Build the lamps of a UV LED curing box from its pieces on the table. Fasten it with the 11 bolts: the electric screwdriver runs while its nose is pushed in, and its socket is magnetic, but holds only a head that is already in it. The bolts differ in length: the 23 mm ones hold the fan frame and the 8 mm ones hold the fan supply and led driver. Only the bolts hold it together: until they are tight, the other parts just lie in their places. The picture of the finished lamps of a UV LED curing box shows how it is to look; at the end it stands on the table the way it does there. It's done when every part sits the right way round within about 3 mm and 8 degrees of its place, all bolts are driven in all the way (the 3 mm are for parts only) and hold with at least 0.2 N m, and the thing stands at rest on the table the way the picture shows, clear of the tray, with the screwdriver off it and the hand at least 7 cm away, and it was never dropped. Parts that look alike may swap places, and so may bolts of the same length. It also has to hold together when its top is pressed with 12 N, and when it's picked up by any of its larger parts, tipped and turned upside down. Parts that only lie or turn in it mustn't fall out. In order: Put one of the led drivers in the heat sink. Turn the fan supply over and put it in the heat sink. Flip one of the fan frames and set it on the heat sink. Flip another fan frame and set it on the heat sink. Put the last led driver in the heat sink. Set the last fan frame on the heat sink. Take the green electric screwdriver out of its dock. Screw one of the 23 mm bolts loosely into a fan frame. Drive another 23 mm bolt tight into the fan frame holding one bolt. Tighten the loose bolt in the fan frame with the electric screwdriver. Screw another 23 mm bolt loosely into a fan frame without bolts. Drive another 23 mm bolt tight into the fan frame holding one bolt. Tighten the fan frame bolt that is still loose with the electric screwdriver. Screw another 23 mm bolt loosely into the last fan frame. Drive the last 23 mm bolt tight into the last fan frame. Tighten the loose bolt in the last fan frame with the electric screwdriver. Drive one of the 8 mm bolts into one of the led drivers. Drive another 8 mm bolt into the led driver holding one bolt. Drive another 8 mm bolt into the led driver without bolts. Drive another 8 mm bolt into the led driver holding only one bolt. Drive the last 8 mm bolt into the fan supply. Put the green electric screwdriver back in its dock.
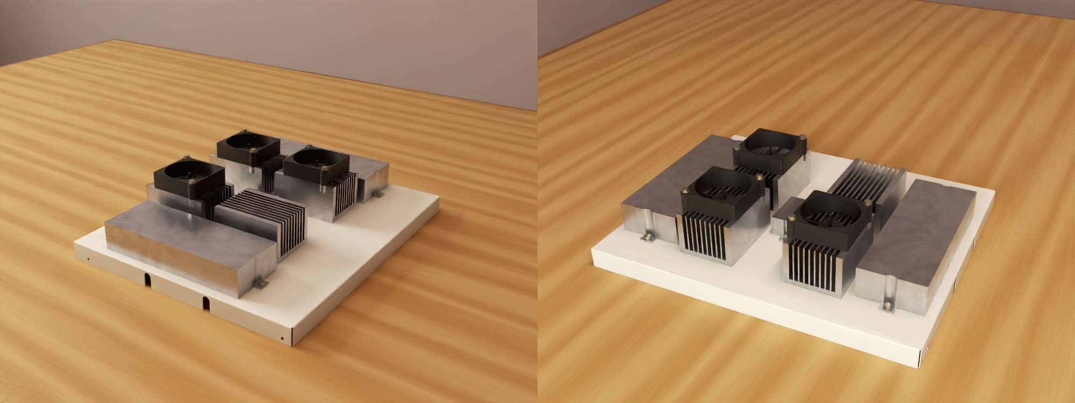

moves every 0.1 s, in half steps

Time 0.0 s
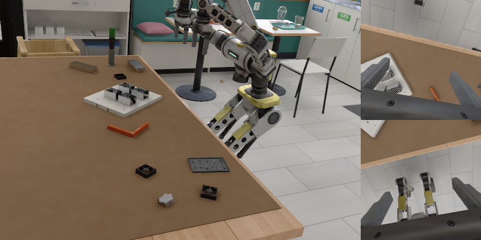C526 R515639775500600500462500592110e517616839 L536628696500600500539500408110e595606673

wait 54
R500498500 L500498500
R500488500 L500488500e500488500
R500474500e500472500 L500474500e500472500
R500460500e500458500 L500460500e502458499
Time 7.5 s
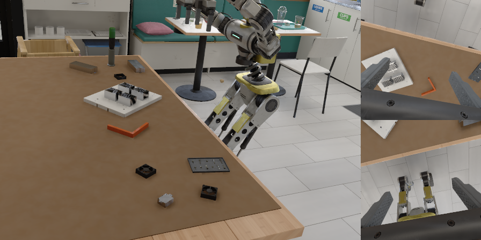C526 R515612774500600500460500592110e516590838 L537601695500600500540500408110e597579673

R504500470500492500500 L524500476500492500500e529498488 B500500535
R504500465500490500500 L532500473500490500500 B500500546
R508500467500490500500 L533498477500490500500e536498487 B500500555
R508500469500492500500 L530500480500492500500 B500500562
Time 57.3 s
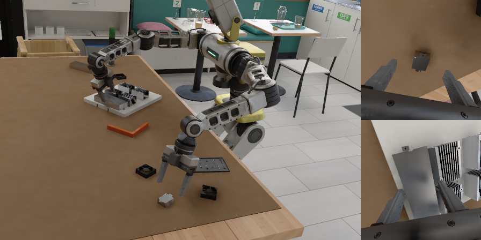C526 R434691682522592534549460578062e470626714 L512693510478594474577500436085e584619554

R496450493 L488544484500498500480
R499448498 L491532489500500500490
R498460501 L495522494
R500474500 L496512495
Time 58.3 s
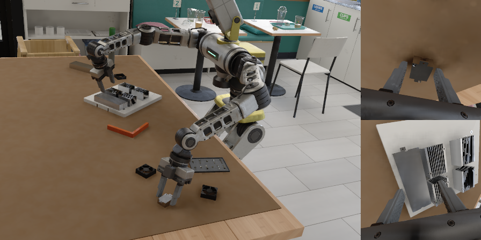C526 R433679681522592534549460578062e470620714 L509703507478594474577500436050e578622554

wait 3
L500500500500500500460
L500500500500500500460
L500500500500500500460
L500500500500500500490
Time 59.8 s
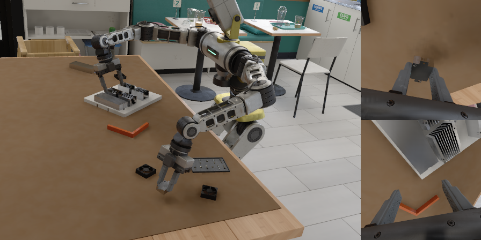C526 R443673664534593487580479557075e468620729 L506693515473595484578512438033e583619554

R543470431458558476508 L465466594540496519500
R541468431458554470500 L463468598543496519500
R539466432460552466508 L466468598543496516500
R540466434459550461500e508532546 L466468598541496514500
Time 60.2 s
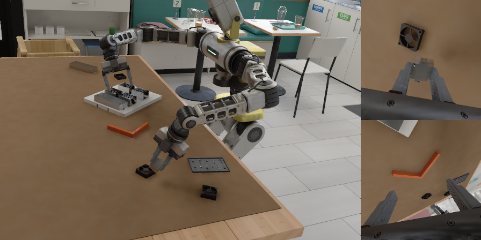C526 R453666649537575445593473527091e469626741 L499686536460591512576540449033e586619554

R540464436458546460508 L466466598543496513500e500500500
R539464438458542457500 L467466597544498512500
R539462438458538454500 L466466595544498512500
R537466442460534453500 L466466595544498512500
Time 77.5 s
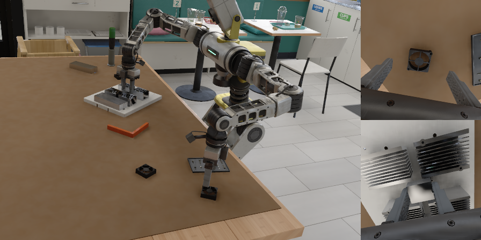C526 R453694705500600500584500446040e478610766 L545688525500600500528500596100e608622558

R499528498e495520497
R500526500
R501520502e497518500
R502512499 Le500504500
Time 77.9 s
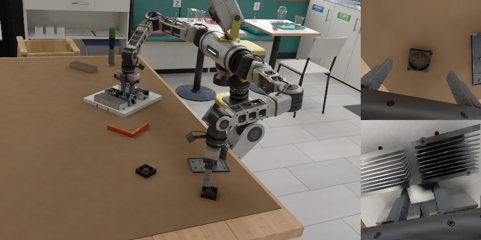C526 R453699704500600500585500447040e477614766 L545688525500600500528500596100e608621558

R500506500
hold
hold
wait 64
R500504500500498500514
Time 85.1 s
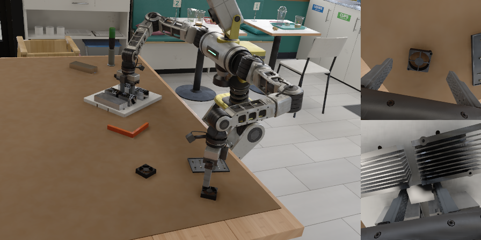C526 R453699704500600501585501447048e477615766 L545688525500600500528500596100e608622558

R500496500 L503516497499496498500
R500488500 L507532496499492498484
R500472500 L509546495500490500500
R501456502 L509554495500490500486
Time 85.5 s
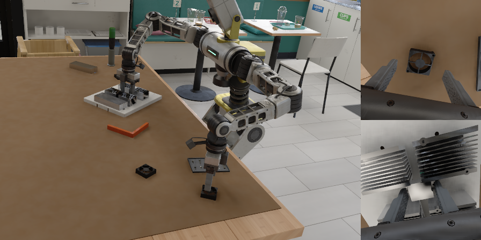C526 R453697705500600501585501447048e477614766 L546693524500600500524500597084e607623558

R501446502 L506550498
R500448500e508476506 L502538499500498500497
R500460500 L500526500
R503474500 L500516500
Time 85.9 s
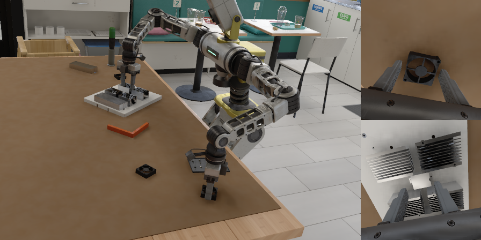C526 R453686705499600501585501447048e479609768 L547703524501600500521500598069e605624557

R503486500 L500508500
R500496500
hold
hold
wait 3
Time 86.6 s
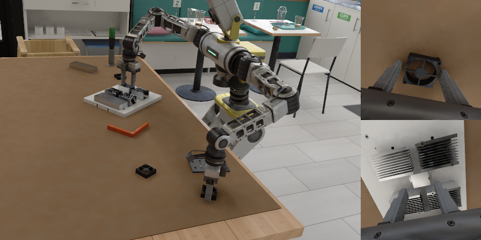C526 R454684705500600501585501447048e479609769 L547704524501600500521500598069e605624557

hold
hold
L500500500500500500460
L500500500500500500460
L500500500500500500460
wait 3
L500500500500500500490
L500500500500500500490
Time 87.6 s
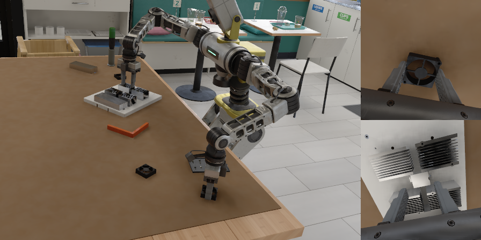C526 R454684705500600501585501447048e479609769 L547704524501600500521500598052e605624557

R500500497499500498500 L500500500500500500490
R504496486493504495500 L500496500
R511490467482508492500 L500490500
R522482439469514485500 L497478505501500502500
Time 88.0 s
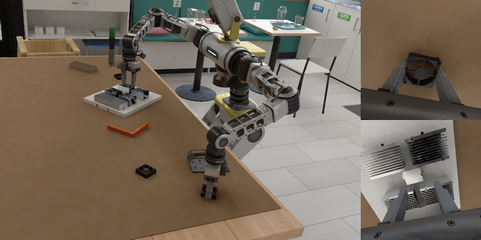C526 R455682699504599491582491444048e479610769 L547703524500600500521500598052e605624557

R529476417456520477508 L492466512505502503500
R533470403450522472500 L479458531514510507500
R535466396446522468516e497520500 L466458553522516510500
R536464395444522466500 L456462572527520513500
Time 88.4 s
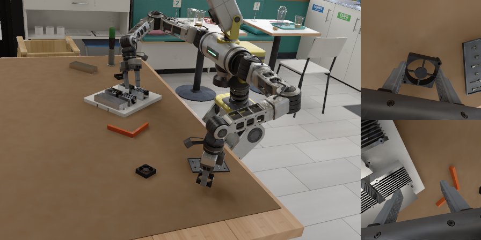C526 R462677681519589458569457441070e479614769 L542695530496599510527492596052e607623557

R535460393446520465513 L448466584534522518500
R536458395448518461500 L445466589537524521500e486490496
R536456398448516458513 L445466589535524522500
R536456401447514456500 L445466589534522524500
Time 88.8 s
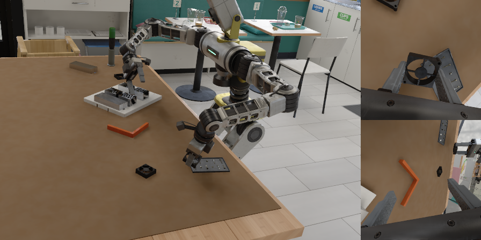C526 R471666655534552422539416461096e476622766 L529686552484591539549473583052e604622557

R536458401448512455504 L445466589533522527500
R533458406452510457500 L445464587533522529500
R529460414455508460500 L445464587532520531500
R522468436464506468500 L445462587532518531500
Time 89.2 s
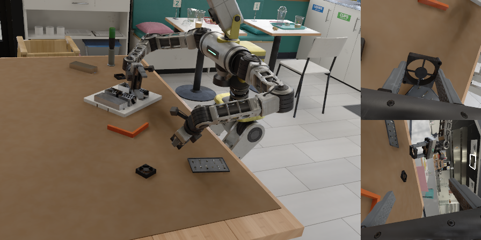C526 R477658637538515409511401488100e475641756 L518679569475576560566468568052e600622556

R514480459476504478500 L445462587532516531500e472496495
R507490478487502488500 L447462585532514534500
R503496492495500497500 L446462584530514535500
R502500499 L446462584528512536500
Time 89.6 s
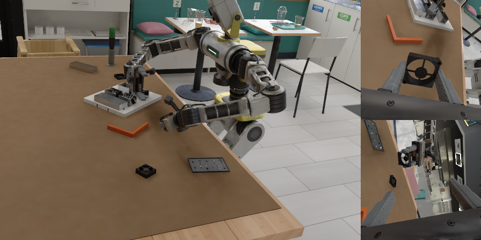C526 R479655631537500407500400500100e477648752 L506670588467552579581472552052e593623554

L447460583528510536500e461510497
L447460583530508538500
L447460583530508538500
L450462580527506535500
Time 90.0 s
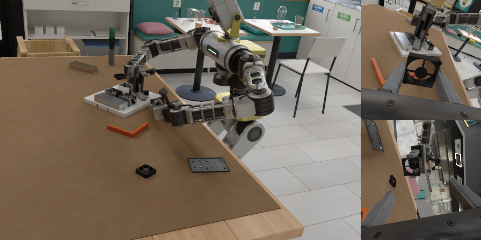C526 R479655631538500407500400500100e477648752 L493661609463519591591488540052e583626554

L455464573524502534500e451524505
L466474556519500528500
L478482535513500518500
L489490518507500508500
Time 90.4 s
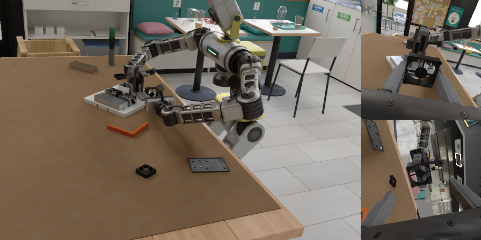C526 R479655631538500407500400500100e476649752 L486656619461502592592499539052e574631555

hold
hold
hold
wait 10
R508500491
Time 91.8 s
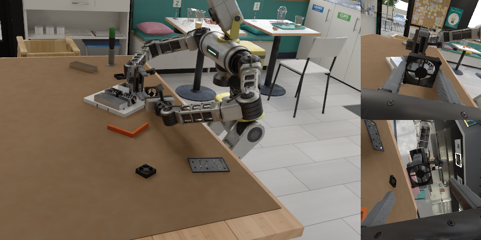C526 R479655631538500407500400500100e476649752 L486655620461501592592500539052e574632555

R516500478499498498481
R524500464
R528500452499500498482
R526498454
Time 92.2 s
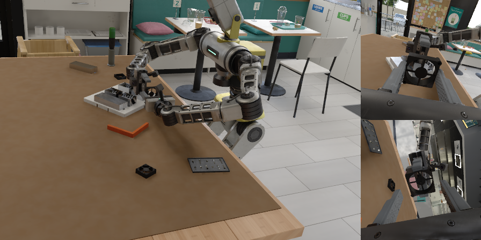C526 R484655624539499408499400501070e475651745 L486655620461501592592500539052e574632555

R518500463
R512500474
R506500482
R502500490
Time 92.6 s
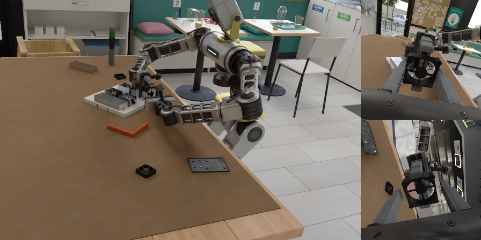C526 R487655617538499408499400501070e475651740 L486655620461501592592500539052e574632556

hold
hold
hold
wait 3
R500500500500500500460
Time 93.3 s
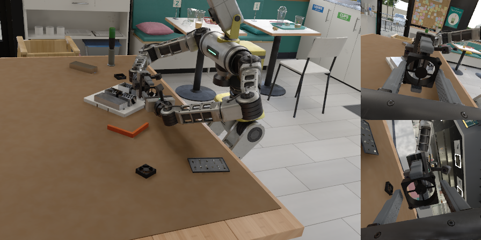C526 R487655617538499408499400501070e475651739 L486655620461501592592500539052e574632556

R500500500500500500460
R500500500500500500460
R500500500500500500490
R500500500500500500490
R500500500500500500490
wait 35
L500500500501500502515
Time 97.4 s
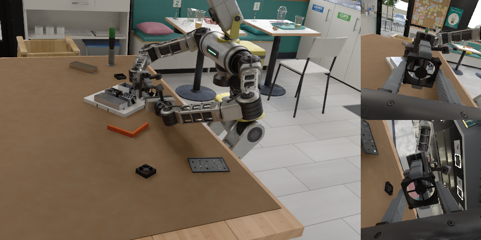C526 R487655617538499408499400501052e475651739 L486655620461501592592500539052e574632556

hold
hold
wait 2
L502500496
L504500489
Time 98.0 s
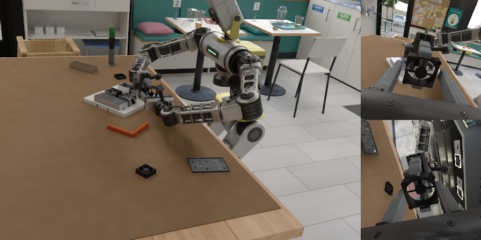C526 R487655617538499408499400501052e475651739 L486655619461500592592500539067e574632556

L511500472497500500500
L515502456496502501500
L516510442484502503500
L512520434470502505500
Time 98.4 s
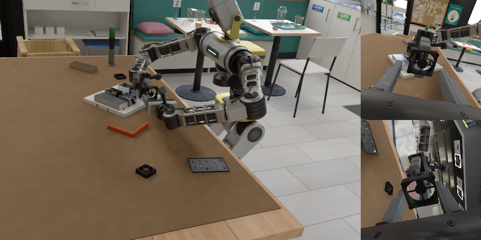C526 R487655617538499408499400501052e475651739 L489656610462505592593503538067e578630555

R498502507502498506500 L508532430453506509500
R495506515505498515500 L503542426440510512507
R488512529507496533500 L500546426434512512500e490470498
R483518541511494549500 L500548423431516512508
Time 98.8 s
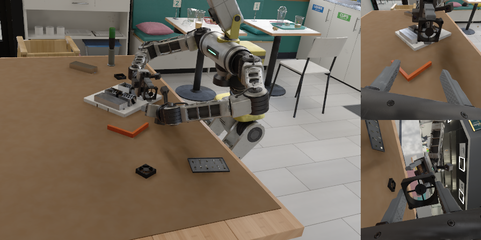C526 R485657621539507408513401498052e473647742 L490665594466540585593525526074e578625554

R476522552515492561500 L499548422431522509500
R471526559516488568500 L499548422431526506508
R471528562516482568500 L500548421432528503500
R473530563518476567500 L502546419435530501507
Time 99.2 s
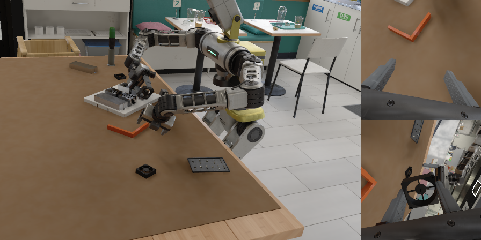C526 R480662633537536414559420491052e471632751 L490675577477577559593535491090e573620555

R472528566521472564500 L502542416436534497500e464476507
R472526566521470561500 L503542418438536493503
R472526566521464561500 L503538421441538490500
R470526566521460558500 L504538425446536489500
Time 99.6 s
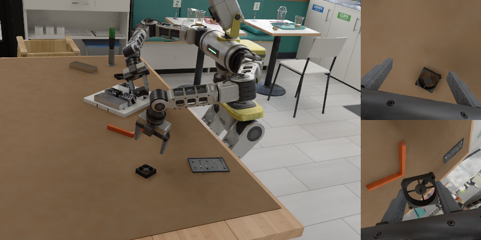C526 R474668646531562428588452498052e472620756 L491683560490596527588521458100e565617557

R470524566523458554500 L503528442460528490500
R471524567525454550500 L500518463472518492500
R471524567526452546500 L500508482486510496500
R469522569529450543500e503472497
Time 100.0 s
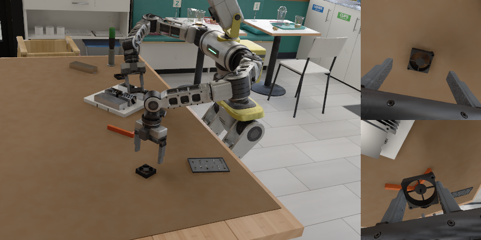C526 R466674663521586453595493529052e473615757 L491688549500600500579500438100e560616558

R472522569531446539500 Le497494503
R472520569531444536500
R471520570532444531500e499478493
R472520566532446525500 Le499500498
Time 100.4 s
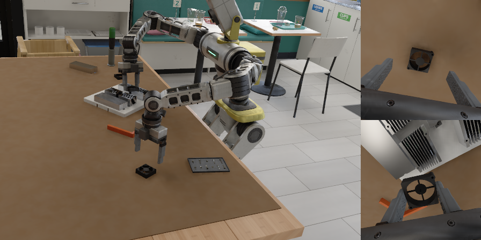C526 R460678678509598481575506566052e473610757 L491688549500600500579501438100e560615558

R476526552528454521500
R483530538522466513500
R490526522514480507500
R497522508
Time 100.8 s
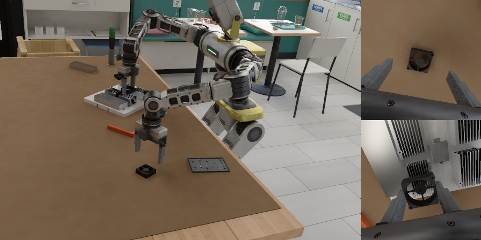C526 R456683687501600498554501584052e473610755 L491688549500600500579500438100e560615558

hold
R500504500500500500500
hold
hold
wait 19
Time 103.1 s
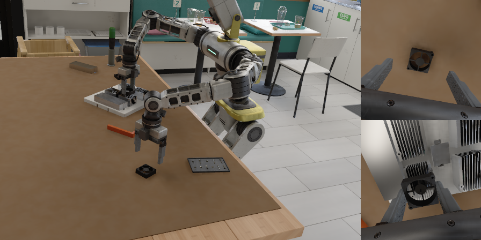C526 R456686687500600500553500585052e473610755 L491688549500600501579501438100e560615558

R500504500
R500508500
R500514500
R500516500499500498500
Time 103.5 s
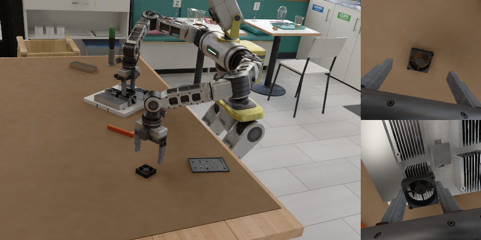C526 R456688687501600500553500585052e472611754 L491688549500600501579501438100e560615558

R500514500
R500510500
hold
hold
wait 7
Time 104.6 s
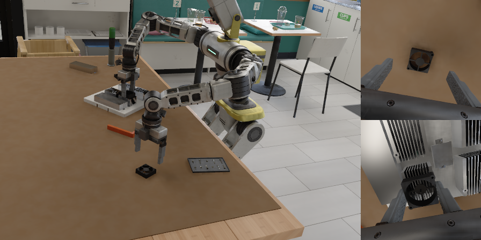C526 R456690687501600499553500585052e472612754 L491688549500600501579501438100e560615558

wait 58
R500500500500500500514
R500500500500500500508
hold
hold
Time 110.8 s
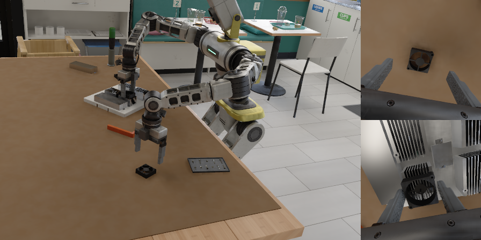C526 R456690687501600499553500585060e472612754 L491688549500600501579501438100e560615558

hold
R500498500 L499510498
R500492500 L495524497499500498484
R500480500 L493538495
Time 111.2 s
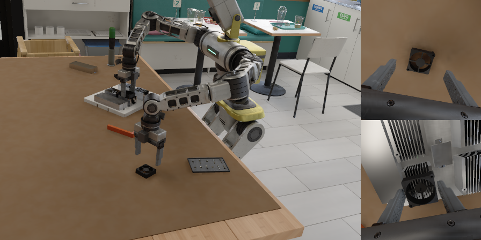C526 R456688687501600499553500585060e472612755 L491692548500600500579500438084e559616559

R500468500 L495550494500500500483
R500466500 L496550495
R500470500 L497544497
R500482500 L499532498
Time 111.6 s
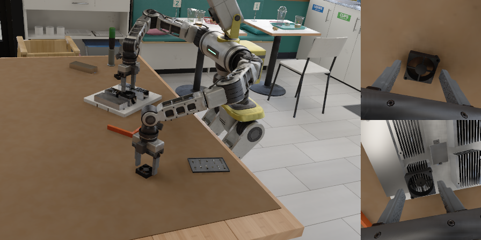C526 R456682687501600499553500585060e473609756 L490702547500600500579500439071e556621560

L500520500
L500510500
L500504500500500500503
hold
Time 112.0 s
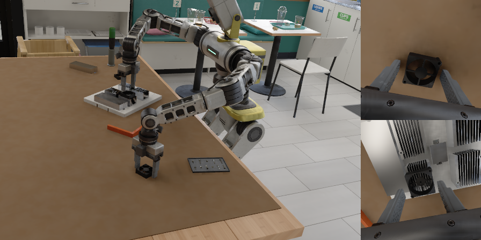C526 R456681687501600499553500585060e473609756 L490704547500600500579500438074e555623560

L500500500500500500495
hold
hold
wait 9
L500500500500500500460
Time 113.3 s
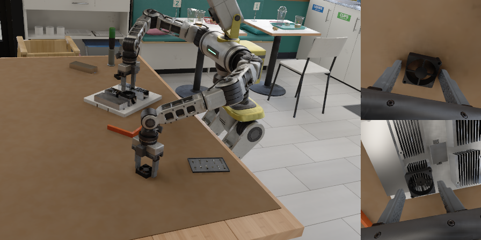C526 R456681687501600499553500585060e473609756 L490704547500600500579500438069e555623560

L500500500500500500460
L500500500500500500460
L500500500500500500490
R500498497499504498500 L500498500500500500490
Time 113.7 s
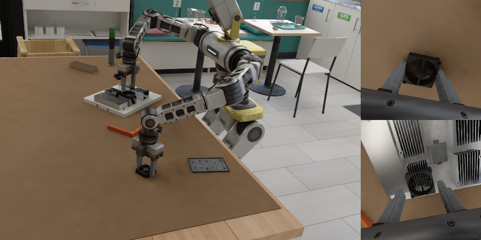C526 R456681687501600499553500585060e473609756 L490704547500600500579500438052e555623560

R501494492490510495500 L500494500500500500490
R500490482481518490500 L500484503
R499484469469532482500 L496468511504500502500
R500478460462542474505 L491456526512498505500
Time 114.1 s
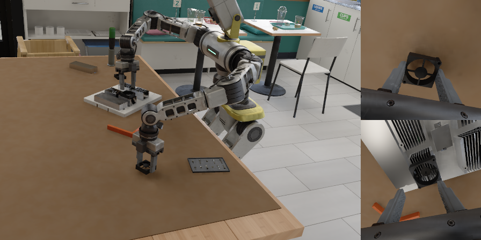C526 R456678682510598480569508572060e474611759 L489699549499600503579503439052e556621560

R502474456460544469500 L485452553523496509500
R501470452457544463513e510522523 L479454576533494511500
R501468452458544460500 L470456594541492514500e510498497
R499468453459540456522 L468458601547492515500
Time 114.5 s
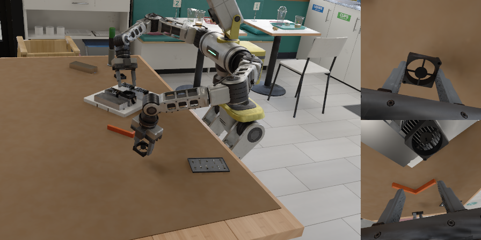C526 R456671672524581446590502543075e476616764 L484689567489595529580526446052e559620558

R499468456461538452500 L468458604548492516500
R499468456464534449508 L469460605550492515500
R499464456466530445500 L467456605550492515500
R499464459466526442509 L467456605550494515500e498518501
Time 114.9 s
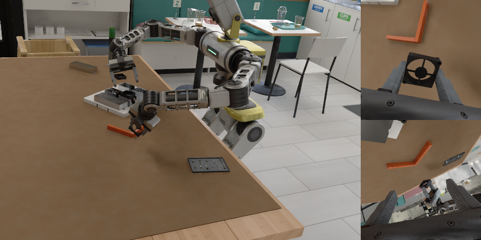C526 R456664662534551421593472522099e476624765 L477680590476576560579552466052e561623558

R497464460466522439500 L468456604549494514500
R497462460466518439500 L470454603549494514500
R499464462469512442500 L470452600550494512500
R497470469474508448500 L470450597550496512500
